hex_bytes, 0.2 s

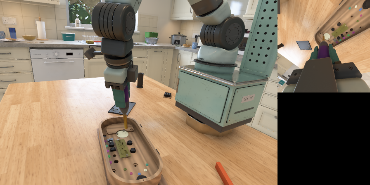R -35 195 468, 8 94 34, -23 35 -91, 34. Camera 370, 2 35 94, 100 -7 0

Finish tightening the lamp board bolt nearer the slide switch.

7A57867F06A68C7B06FFF
